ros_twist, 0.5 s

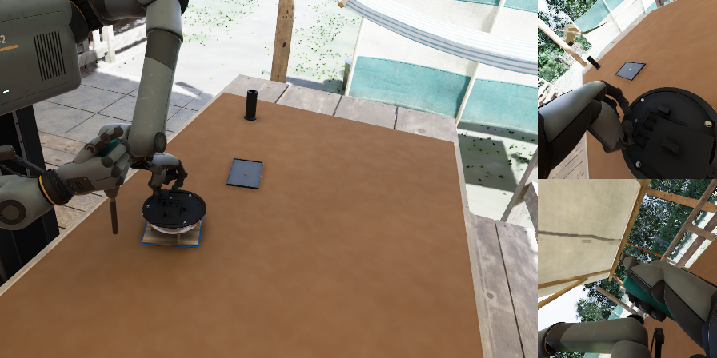R 517 -104 1084, -1 95 32, 98 -4 17, 0, tips 69 94 78, 24 36 85, 6 25 70, -12 22 63. L 462 70 835, 4 7 -100, 0 -100 -7, 3, tips 17 -32 107, 25 -60 109, 6 -44 75, -13 -40 67. Base. Camera 1046 -617 1478, -35 76 -55, 87 48 10

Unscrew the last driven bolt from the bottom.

right_twist: {linear: {x: 0.000, y: 0.000, z: 0.000}, angular: {x: 0.00, y: 0.00, z: 0.00}}
right_gripper: {position: 0.000}
right_thumb: {thumb_x: 0.000, thumb_y: 0.000, thumb_z: 0.000}
right_index: {index_x: 0.000, index_y: 0.000, index_z: 0.000}
right_middle: {middle_x: 0.000, middle_y: 0.000, middle_z: 0.000}
right_ring: {ring_x: 0.000, ring_y: 0.000, ring_z: 0.000}
left_twist: {linear: {x: 0.017, y: -0.008, z: -0.015}, angular: {x: 0.00, y: 0.00, z: -0.02}}
left_gripper: {position: 0.003}
left_thumb: {thumb_x: 0.000, thumb_y: 0.000, thumb_z: 0.000}
left_index: {index_x: 0.000, index_y: 0.000, index_z: 0.000}
left_middle: {middle_x: 0.000, middle_y: 0.000, middle_z: 0.000}
left_ring: {ring_x: 0.000, ring_y: 0.000, ring_z: 0.000}
cmd_vel: {linear: {x: 0.000, y: 0.000}, angular: {z: 0.000}}
